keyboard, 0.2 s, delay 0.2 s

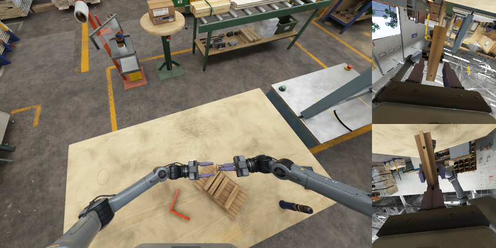R 178 669 76, -98 18 -5, 5 -4 -100, 5. L 137 702 73, 98 -17 5, -5 4 100, 46. Base. Head 0 64. Camera 929, 0 90 44, 100 0 0

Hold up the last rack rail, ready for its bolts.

R> x4 L> d6 r1
